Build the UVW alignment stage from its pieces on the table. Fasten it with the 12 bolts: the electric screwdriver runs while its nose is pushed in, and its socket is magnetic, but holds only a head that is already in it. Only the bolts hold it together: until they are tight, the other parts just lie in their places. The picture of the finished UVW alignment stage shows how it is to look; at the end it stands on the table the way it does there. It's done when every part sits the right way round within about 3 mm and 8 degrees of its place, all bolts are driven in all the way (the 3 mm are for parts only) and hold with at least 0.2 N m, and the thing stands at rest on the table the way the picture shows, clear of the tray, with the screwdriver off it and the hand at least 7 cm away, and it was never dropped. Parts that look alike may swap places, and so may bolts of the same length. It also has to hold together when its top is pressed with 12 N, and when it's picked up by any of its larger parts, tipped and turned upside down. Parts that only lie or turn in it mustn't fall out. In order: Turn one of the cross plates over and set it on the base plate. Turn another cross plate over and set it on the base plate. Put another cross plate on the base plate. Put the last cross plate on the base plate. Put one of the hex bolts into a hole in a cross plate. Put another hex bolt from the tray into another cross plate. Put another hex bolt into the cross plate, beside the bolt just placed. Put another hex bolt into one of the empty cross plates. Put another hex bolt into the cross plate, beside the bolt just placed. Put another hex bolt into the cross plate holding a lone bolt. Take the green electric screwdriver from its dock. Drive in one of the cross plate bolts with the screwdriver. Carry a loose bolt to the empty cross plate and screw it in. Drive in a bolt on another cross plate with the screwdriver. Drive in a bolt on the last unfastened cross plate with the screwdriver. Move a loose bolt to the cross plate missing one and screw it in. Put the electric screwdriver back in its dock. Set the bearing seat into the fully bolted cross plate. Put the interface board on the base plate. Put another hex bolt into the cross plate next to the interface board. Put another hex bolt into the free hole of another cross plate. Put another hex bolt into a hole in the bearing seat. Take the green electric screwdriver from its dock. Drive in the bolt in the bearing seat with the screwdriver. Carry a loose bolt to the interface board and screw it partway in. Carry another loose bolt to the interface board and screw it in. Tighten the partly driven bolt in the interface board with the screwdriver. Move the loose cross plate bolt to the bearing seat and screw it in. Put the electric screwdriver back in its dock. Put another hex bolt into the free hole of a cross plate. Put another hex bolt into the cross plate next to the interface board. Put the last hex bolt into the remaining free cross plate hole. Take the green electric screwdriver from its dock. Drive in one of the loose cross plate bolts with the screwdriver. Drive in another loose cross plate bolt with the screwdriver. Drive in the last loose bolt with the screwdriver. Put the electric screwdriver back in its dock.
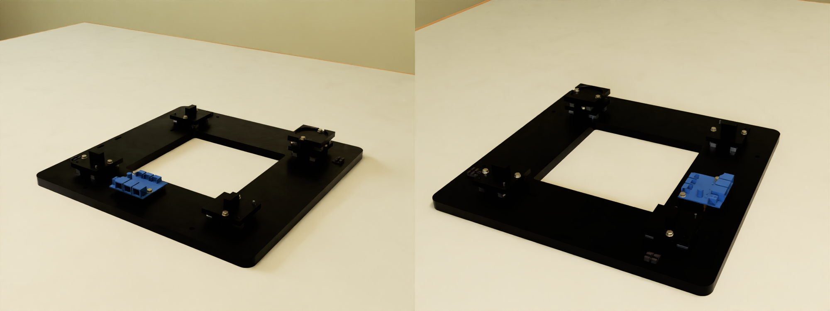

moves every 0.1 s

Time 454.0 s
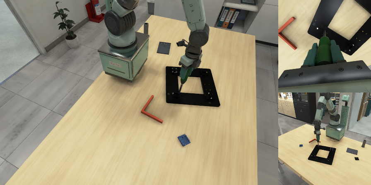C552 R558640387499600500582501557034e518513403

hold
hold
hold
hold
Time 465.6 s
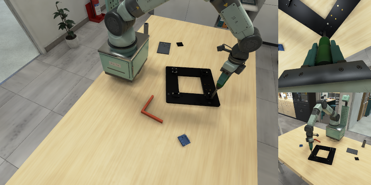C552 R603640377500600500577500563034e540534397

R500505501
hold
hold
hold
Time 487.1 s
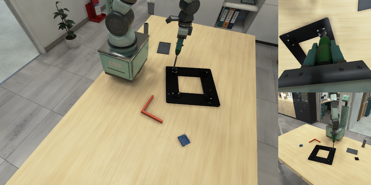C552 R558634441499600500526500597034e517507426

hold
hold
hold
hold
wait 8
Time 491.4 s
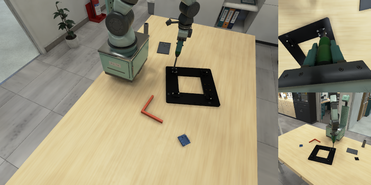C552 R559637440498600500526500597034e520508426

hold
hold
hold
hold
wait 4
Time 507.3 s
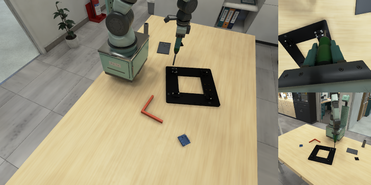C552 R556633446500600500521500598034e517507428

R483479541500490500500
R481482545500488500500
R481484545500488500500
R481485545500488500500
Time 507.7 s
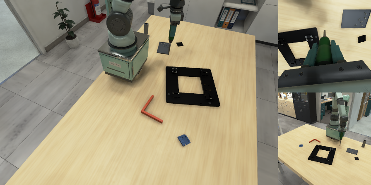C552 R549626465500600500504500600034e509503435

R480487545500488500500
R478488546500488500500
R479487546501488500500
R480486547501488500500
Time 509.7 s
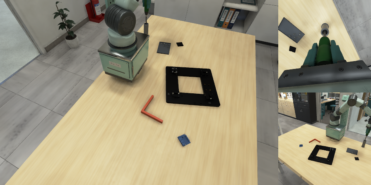C552 R514626551500600499433501574034e519523481

R500545499
R501537499
R501529499
R501520500
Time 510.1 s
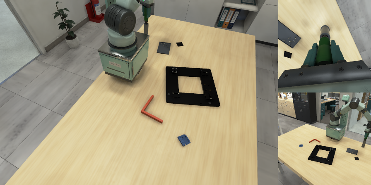C552 R514641550500600499433501574034e521530488

R501511500
R500506501
R500503500
R500502500
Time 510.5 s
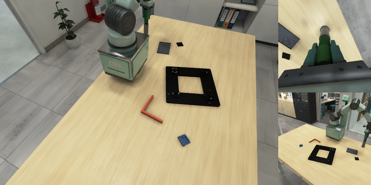C552 R514644551500600500433500574034e521532490

hold
hold
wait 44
R500501500500499501528
hold
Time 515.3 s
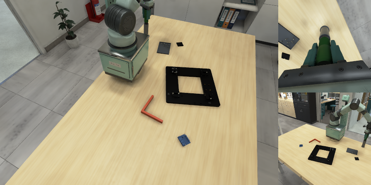C552 R514644551499600500433500574035e522532490

hold
hold
R500500500
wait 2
R500494500
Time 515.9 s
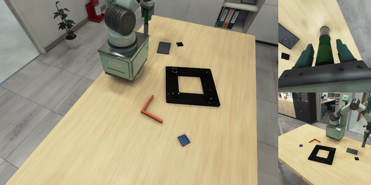C552 R514644551499600500433500574062e522532490

R500486500
R500474500
R500462501500501500504e497484484
R502454500500502500500
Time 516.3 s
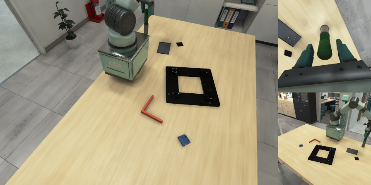C552 R514634551499600500433500574062e521527485

R505452499499503500500
R513457495499511500500
R522463490500520500500
R529472486500526500500
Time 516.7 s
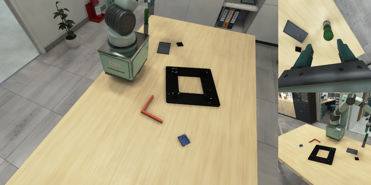C552 R520615549500600500446500584066e518519476

R530482486500527500500
R532489486500528500500
R532494486500528500500
R531498487500527500500
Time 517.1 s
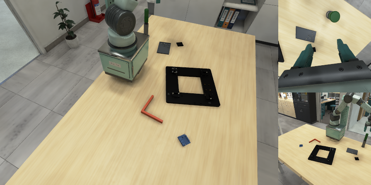C552 R532610542499600500483500599066e517515470

R532500486500527500500
R531503487499527500500
R530505487499528500500
R530509487500528499500e509504497
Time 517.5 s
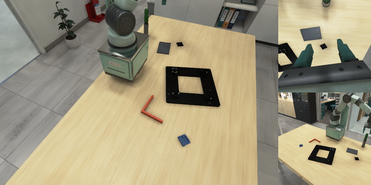C552 R546611536499600500524501597066e519516469

R530512486500527499500
R530515486500527500500
R530518487500527500500
R530523487500527500500
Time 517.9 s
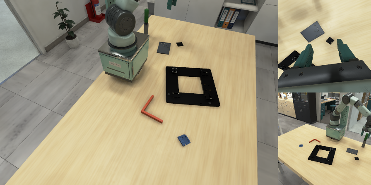C552 R558617530499600500561501579066e524518468

R530526487500527499500
R530531486500527499500
R531537486500527500500
R528541487500524500500
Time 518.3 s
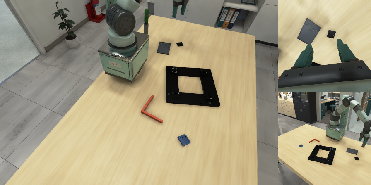C552 R571630524499600500587501548066e531525471

R524544489500521499500
R520548490500518499500
R516548493500515500500
R514550494500512500500
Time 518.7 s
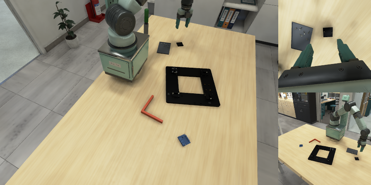C552 R580650520499600500597501523066e539537476

R511550496500508499500
R507547498500505499500e516531509
R503541499501504500500
R502532499
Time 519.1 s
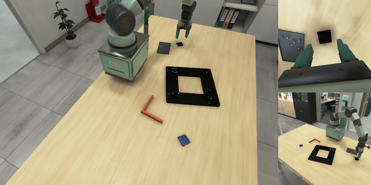C552 R583670519500600500599501513066e546550480

R501521499
R500510500500500499500
R500503500
hold
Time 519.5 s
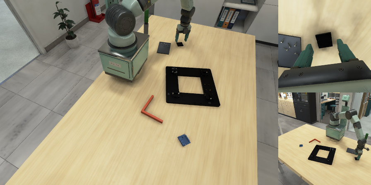C552 R584675519500600500599500513066e547554481

hold
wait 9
R500504500
R500512500
R499517501
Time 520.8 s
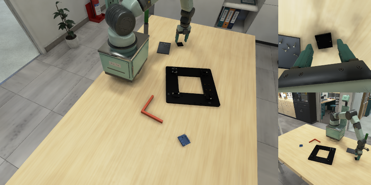C552 R584678519500600500599500513066e547556482

R500516501
R500512500
R500508500
R500504501
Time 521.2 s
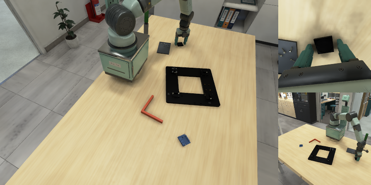C552 R583683519500600500599500513066e548560483

R500502500
hold
R500500500500500500474
R500500500
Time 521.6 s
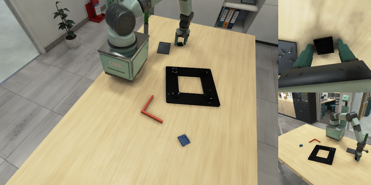C552 R583684519500600500599500513066e548560483

hold
hold
hold
hold
hold
R500500500500500500490
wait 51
R500495500
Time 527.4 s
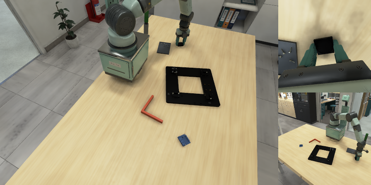C552 R583684519500600500599500513046e548560483

R500488500
R501475495
R501463487500502500500
R499457478500503500500
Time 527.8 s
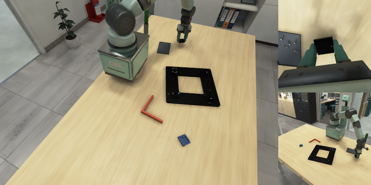C552 R583672515501600500599499511046e546552480

R496458471499504501500
R495462467499505501500
R497462464500506501500
R497464463500506501500e490466468
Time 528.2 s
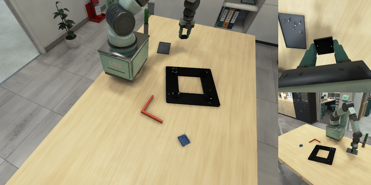C552 R582655501500600500600500504046e542535470

R496466462500506500500
R496466461499506500500
R497467460499506501500
R497468461500506501500
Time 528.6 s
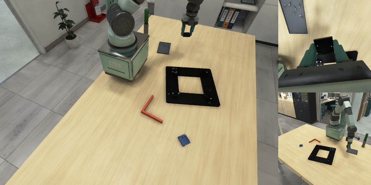C552 R580641484500600500600500495046e535522457

R496469461500506500500
R496468460499506500500
R496468459499506501500
R497468458498506501500
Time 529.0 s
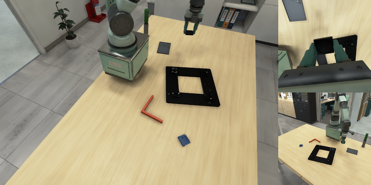C552 R578627467499600500599500486046e525512446

R496469458495506501500
R496470457491506502500
R496471457487506503500
R496470457482506504500
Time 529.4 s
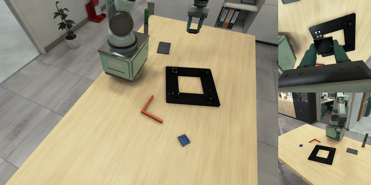C552 R576614449496599485597501477046e516506442

R497471458479506506500
R498473459476506507500
R498475459474506508500
R498477462472505508500e515509509
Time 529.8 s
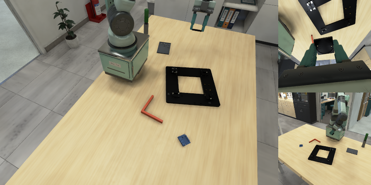C552 R574603431483587454595502468046e516507444

R498480465472505509500
R499484470475504508500
R499489475478503508500
R498494482483502506500
